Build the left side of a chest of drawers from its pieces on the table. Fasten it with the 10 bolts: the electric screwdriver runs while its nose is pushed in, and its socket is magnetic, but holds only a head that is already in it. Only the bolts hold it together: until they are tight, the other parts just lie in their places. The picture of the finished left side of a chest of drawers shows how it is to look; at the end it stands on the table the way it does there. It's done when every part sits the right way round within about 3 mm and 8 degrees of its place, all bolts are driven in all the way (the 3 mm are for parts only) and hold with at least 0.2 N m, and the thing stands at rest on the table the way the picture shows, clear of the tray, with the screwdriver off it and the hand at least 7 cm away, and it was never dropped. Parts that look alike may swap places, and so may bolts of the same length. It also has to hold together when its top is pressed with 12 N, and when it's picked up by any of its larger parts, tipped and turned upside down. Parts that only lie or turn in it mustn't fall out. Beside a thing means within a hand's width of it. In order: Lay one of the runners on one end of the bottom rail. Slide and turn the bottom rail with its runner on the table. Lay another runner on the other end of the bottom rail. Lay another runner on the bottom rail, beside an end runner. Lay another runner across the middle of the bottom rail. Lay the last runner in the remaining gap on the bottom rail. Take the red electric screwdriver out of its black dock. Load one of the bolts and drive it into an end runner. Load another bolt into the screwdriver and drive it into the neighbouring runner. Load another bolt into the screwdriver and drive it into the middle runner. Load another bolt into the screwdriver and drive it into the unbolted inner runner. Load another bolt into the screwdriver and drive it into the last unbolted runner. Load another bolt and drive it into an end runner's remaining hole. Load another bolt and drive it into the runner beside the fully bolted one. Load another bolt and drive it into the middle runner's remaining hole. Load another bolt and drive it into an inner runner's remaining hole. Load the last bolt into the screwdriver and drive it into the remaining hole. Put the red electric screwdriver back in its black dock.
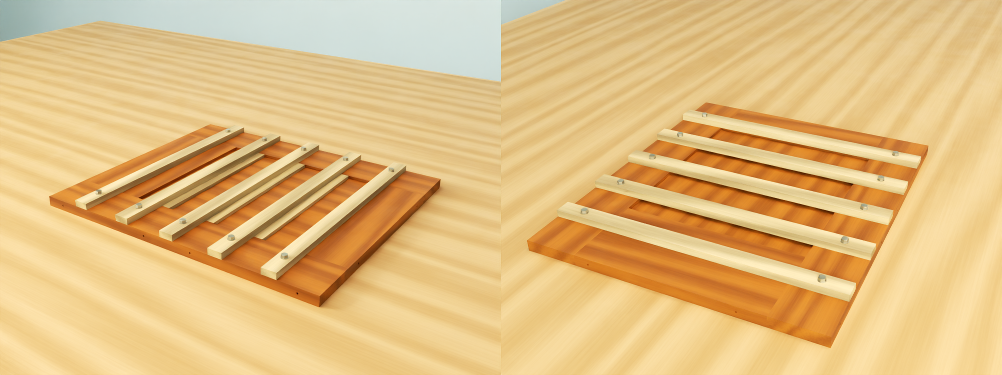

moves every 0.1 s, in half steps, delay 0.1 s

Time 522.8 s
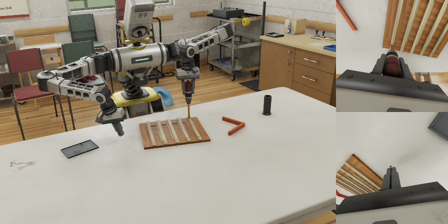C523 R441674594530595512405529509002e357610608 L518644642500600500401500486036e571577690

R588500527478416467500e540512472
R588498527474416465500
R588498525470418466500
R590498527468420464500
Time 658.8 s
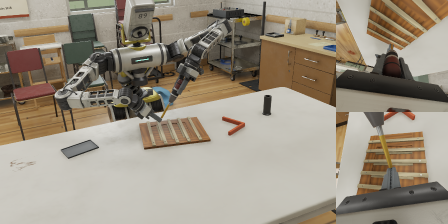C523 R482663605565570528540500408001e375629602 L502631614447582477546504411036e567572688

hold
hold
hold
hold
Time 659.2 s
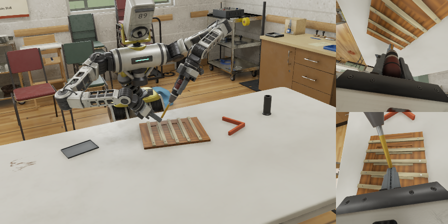C523 R482663605565570528540500408001e375629602 L502631614447582477546504411036e567572688

hold
hold
hold
hold
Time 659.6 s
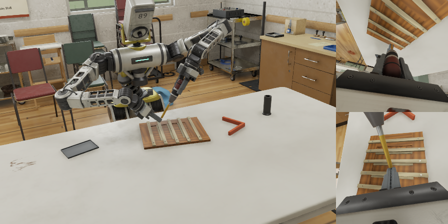C523 R482663605565570528540500408001e375629602 L502631614447582477546504411036e567572688

R500500500500500500515
R500500500500500500511
hold
hold
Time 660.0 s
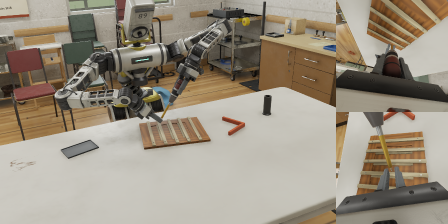C523 R482663605565570528540500408012e375629602 L502631614448582477546505411036e567571687

R498498500 L502494500
R486488495 L508480506498504498500
R467478488 L509466513494512492500
R443480481 L483474521483536479500
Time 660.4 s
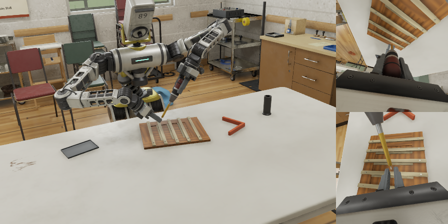C523 R480661604565570528540500408012e372627602 L504629615448583478544503410036e567570689

R420490477 L452492527474562465500
R408498473 L436500530474576460500
R406502474 L434502532476578459500e451462457
R408504473 L434500532480580463500
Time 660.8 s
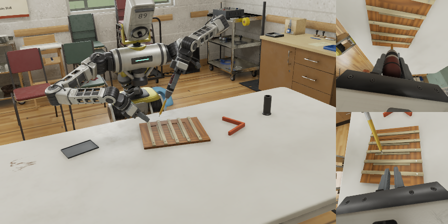C523 R463659599566570528540500408012e357623610 L493627620462591484496481402036e559563682

R408504471 L434500532484582465500
R408506473 L436500530488584467500
R414506475 L436502530492586468500
R435504480 L436500530496586470500
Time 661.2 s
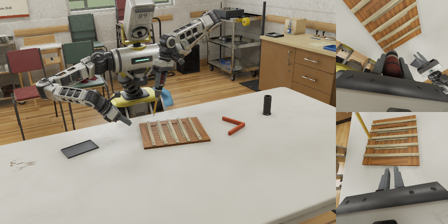C523 R442660593566570528540500408012e346618620 L479627627481598492434481428036e546558670

R455502487 L438504530498584472500e421488451
R478500493 L447520525503570478500
L461538520505554486500
L479544511504530494500
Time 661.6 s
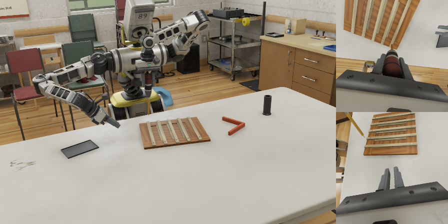C523 R434660590566570528540500408012e344616622 L465632634499600499402499481036e531558660

L494538502500510498500
L500520500
L500506500
hold
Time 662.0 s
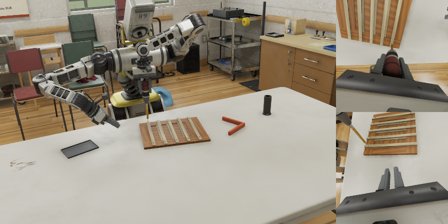C523 R434660590565570528540500408012e344616622 L465638634500600499401499486036e529560657

hold
hold
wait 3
L500496500500500498500
hold
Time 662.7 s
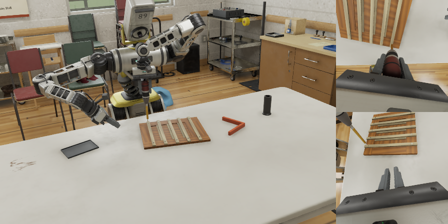C523 R434660590565570528540500408012e344616622 L465638634500600499401500485036e529560657

hold
hold
hold
hold
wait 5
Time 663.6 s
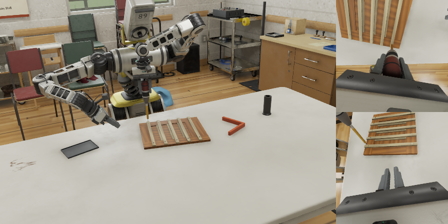C523 R434660590565570528540500408012e344616622 L465638634500600499401500485036e529560657

hold
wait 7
L500500500
L502504498
L502506496
